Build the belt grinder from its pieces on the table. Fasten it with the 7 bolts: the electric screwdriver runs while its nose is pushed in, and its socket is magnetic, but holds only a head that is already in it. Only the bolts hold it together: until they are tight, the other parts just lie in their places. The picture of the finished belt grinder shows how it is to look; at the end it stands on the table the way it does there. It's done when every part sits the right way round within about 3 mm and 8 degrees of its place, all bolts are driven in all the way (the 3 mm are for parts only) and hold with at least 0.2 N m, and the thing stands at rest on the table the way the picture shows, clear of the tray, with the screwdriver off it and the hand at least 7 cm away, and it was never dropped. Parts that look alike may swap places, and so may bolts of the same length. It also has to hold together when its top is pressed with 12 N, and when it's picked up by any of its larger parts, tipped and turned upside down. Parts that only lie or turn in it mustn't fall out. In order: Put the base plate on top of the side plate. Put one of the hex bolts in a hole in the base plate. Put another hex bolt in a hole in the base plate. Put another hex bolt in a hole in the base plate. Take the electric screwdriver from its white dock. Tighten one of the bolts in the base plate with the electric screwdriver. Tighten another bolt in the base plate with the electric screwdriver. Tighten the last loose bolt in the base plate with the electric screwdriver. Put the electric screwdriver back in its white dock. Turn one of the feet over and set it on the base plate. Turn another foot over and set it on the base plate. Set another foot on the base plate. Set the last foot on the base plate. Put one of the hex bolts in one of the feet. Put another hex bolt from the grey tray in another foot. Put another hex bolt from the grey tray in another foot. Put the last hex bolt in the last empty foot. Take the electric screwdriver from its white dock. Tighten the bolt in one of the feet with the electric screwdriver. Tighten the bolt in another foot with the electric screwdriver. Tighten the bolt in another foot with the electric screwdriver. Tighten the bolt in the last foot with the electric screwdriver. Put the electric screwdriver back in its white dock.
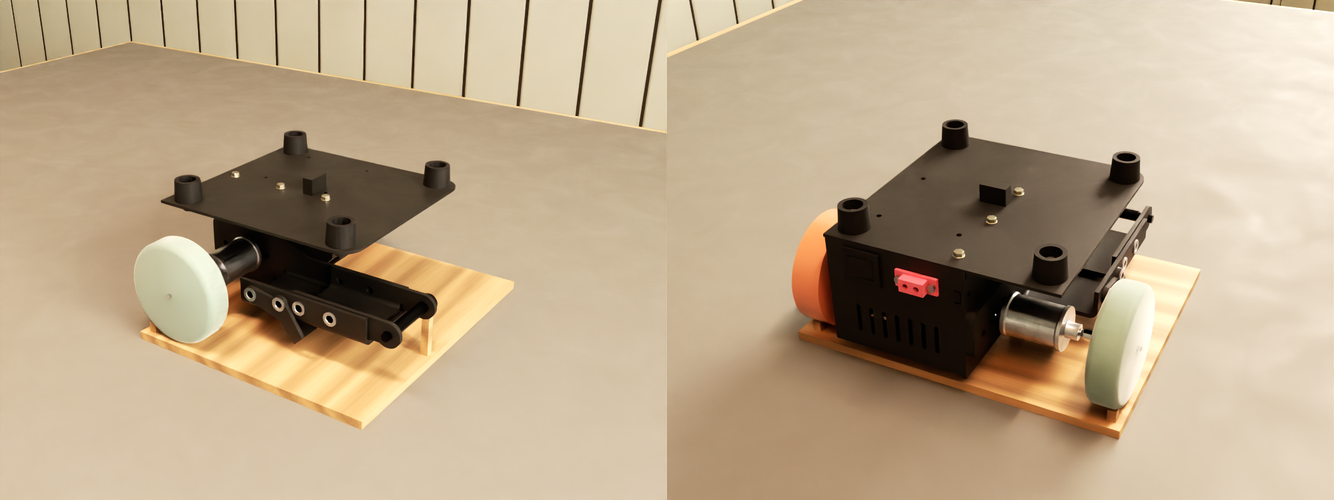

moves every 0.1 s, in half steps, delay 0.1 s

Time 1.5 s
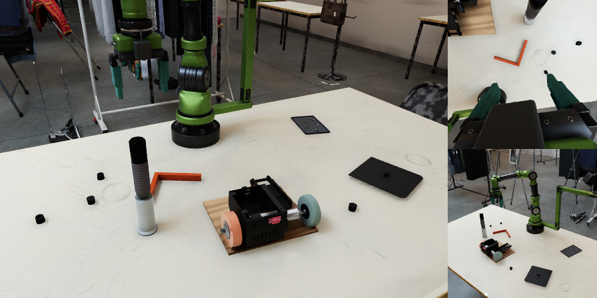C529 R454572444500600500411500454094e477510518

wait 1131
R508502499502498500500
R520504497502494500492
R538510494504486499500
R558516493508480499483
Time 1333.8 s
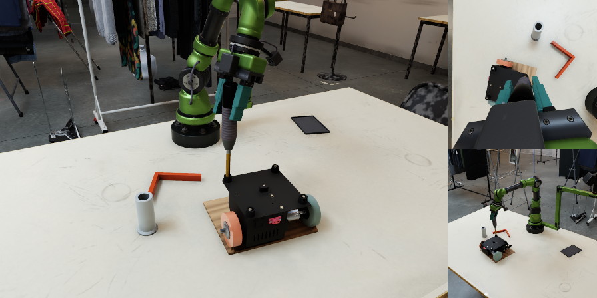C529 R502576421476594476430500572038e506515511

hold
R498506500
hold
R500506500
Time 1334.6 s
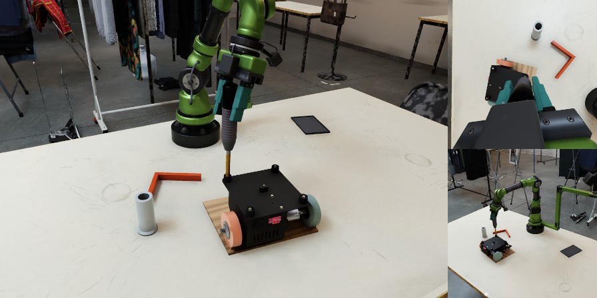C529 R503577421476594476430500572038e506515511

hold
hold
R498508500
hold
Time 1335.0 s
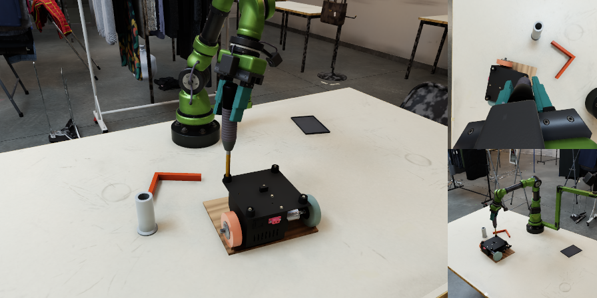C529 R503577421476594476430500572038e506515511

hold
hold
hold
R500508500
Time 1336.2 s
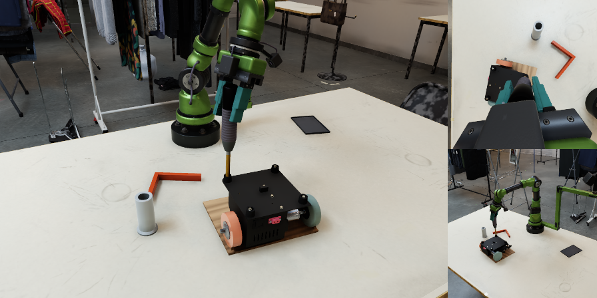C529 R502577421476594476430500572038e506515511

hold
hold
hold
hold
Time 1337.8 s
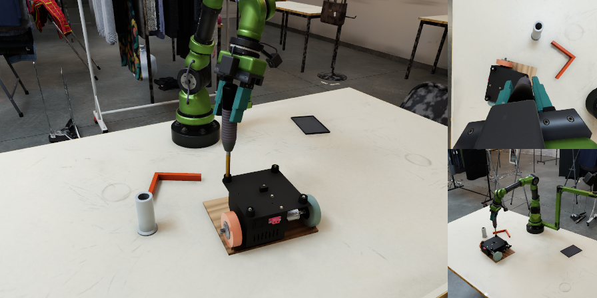C529 R502577421476594476430500572038e498513509

hold
hold
hold
hold
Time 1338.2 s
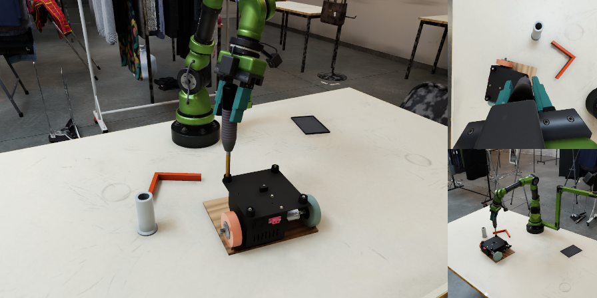C529 R502577421476594476430500572038e498513509

hold
hold
hold
hold
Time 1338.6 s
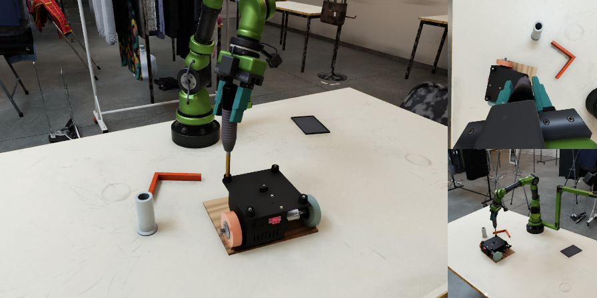C529 R502577421476594476430500572038e498513509

hold
hold
hold
hold
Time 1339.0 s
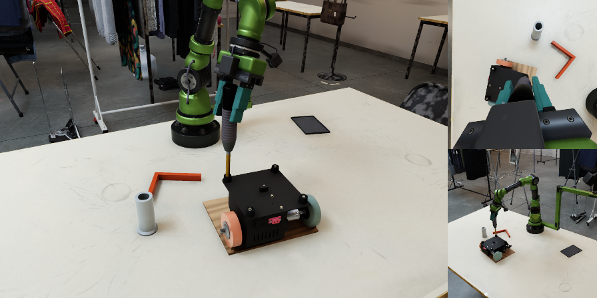C529 R502577421476594476430500572038e498513509

hold
hold
hold
hold
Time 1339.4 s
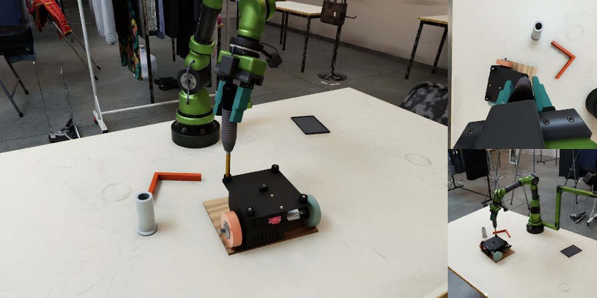C529 R502577421476594476430500572038e498513509

hold
hold
hold
hold
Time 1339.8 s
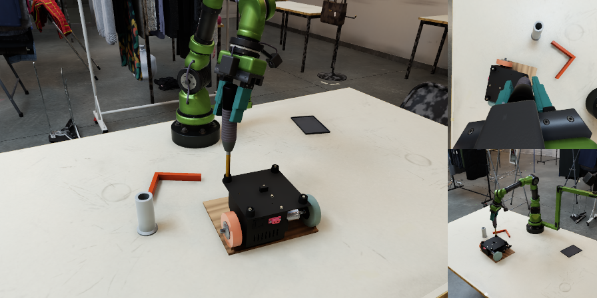C529 R502577421476594476430500572038e498513509

hold
hold
hold
hold
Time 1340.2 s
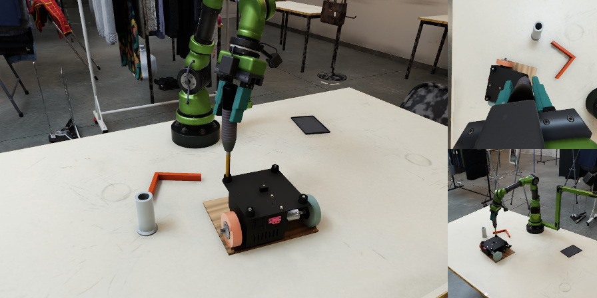C529 R502577421476594476430500572038e498513509

hold
hold
hold
hold
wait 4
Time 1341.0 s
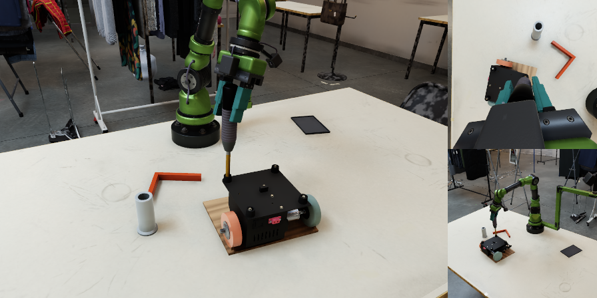C529 R502577421476594476430500572038e498513509

hold
hold
hold
hold
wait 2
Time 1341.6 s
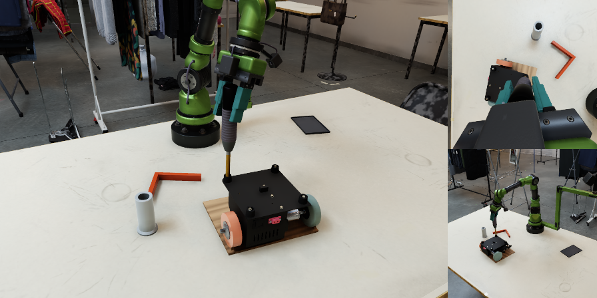C529 R502577421476594476430500572038e498513509

hold
hold
hold
hold
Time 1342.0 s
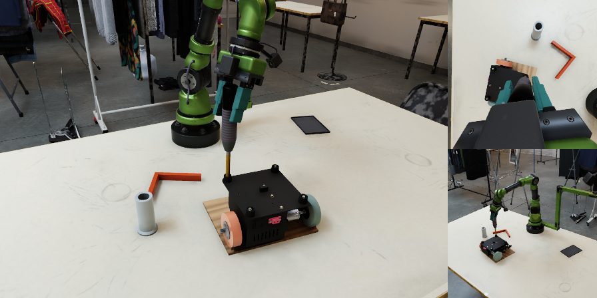C529 R502577421476594476430500572038e498513509

hold
hold
hold
hold
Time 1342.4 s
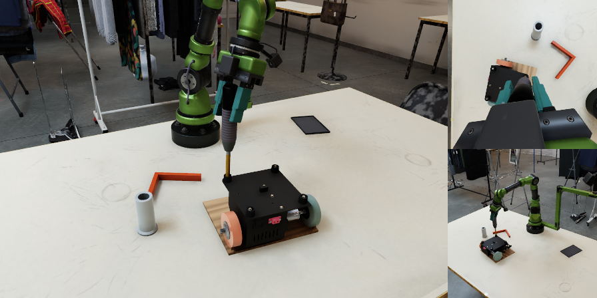C529 R502577421476594476430500572038e498513509

hold
hold
hold
hold
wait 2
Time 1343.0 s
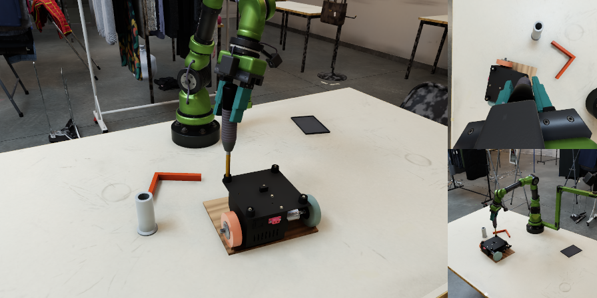C529 R502577421476594476430500572038e498513509

hold
hold
hold
hold
hold
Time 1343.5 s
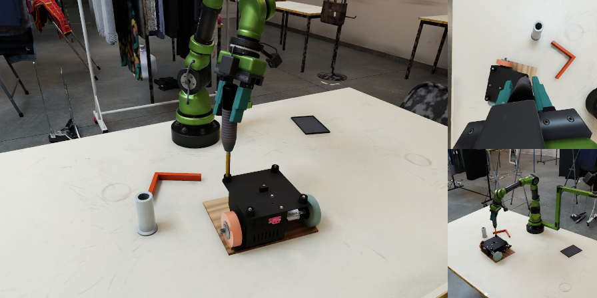C529 R502577421476594476430500572038e498513509

hold
hold
hold
hold
hold
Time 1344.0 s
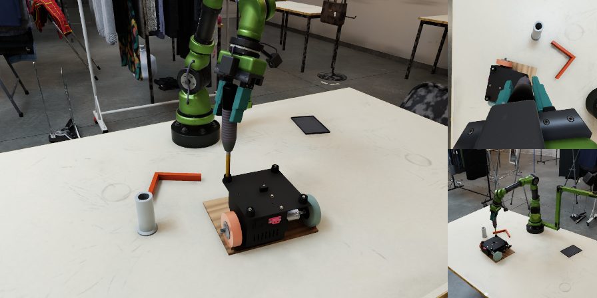C529 R502577421476594476430500572038e498513509

hold
hold
hold
hold
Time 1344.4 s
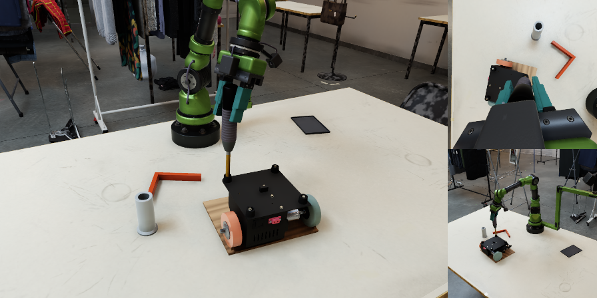C529 R502577421476594476430500572038e498513509

hold
hold
hold
hold
hold
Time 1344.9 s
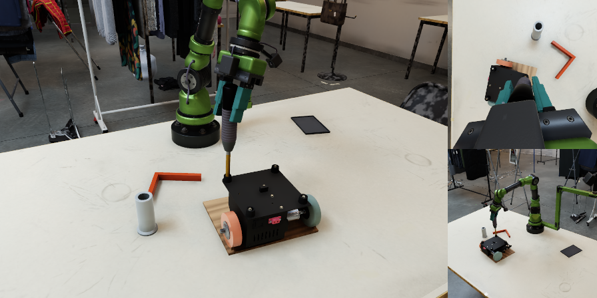C529 R502577421476594476430500572038e498513509

hold
hold
hold
hold
hold
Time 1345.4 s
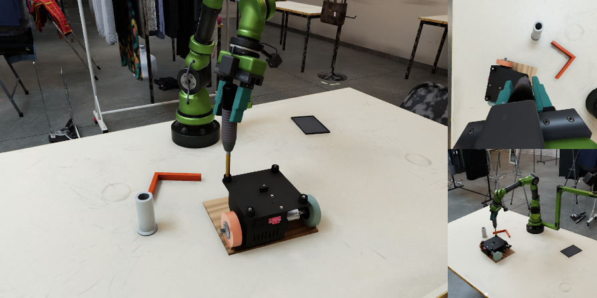C529 R502577421476594476430500572038e498513509

hold
hold
hold
hold
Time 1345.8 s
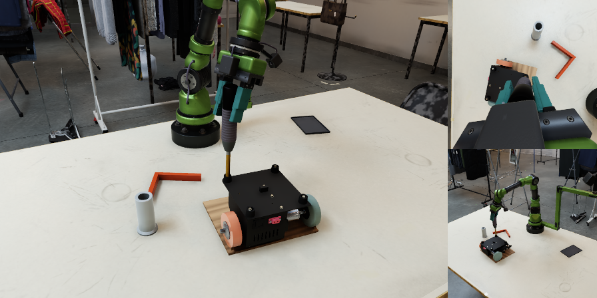C529 R502577421476594476430500572038e498513509

hold
hold
hold
hold
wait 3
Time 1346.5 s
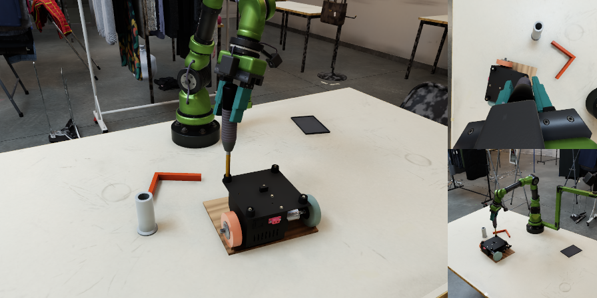C529 R502577421476594476430500572038e498513509

hold
hold
hold
hold
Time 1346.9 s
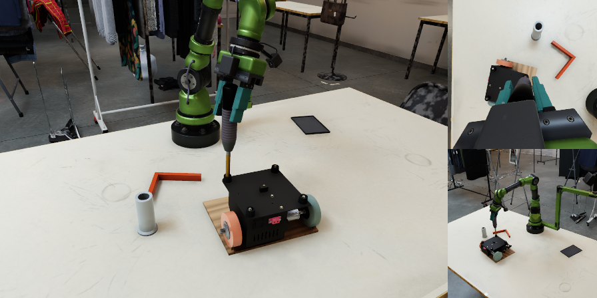C529 R502577421476594476430500572038e498513509

hold
hold
hold
hold
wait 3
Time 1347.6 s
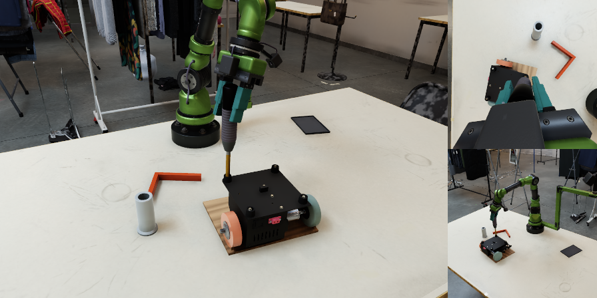C529 R502577421476594476430500572038e498513509

hold
hold
hold
hold
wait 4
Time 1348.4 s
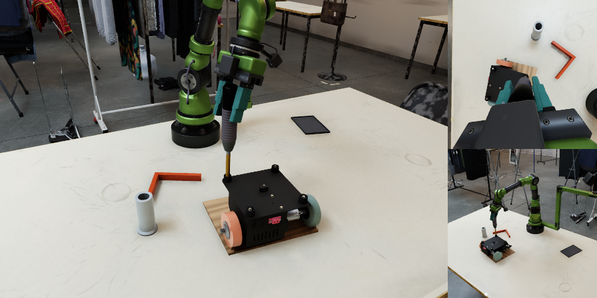C529 R502577421476594476430500572038e498513509

hold
hold
hold
hold
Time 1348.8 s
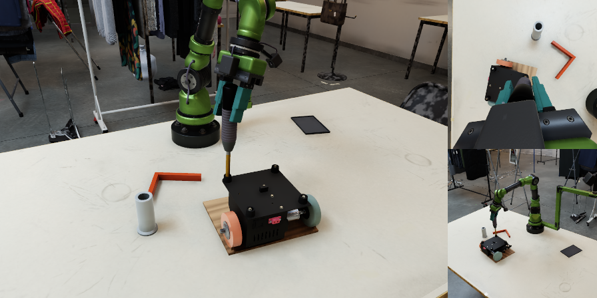C529 R502577421476594476430500572038e498513509

hold
hold
hold
hold
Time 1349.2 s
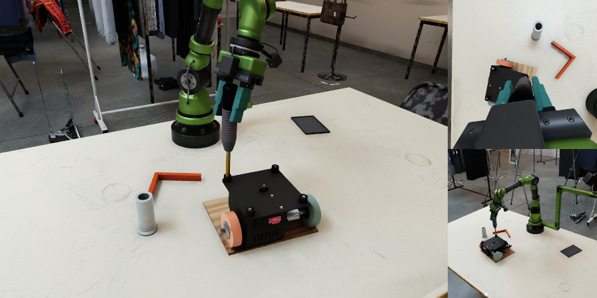C529 R502577421476594476430500572038e498513509

hold
hold
hold
hold
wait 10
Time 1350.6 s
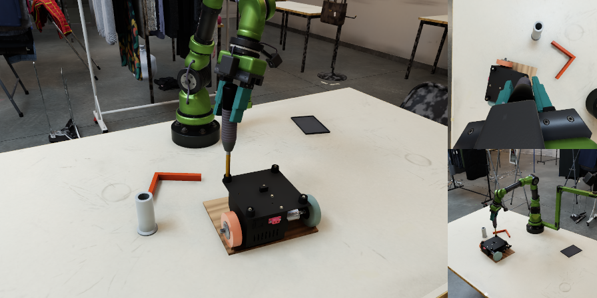C529 R502577421476594476430500572038e498513509

hold
hold
hold
hold
hold
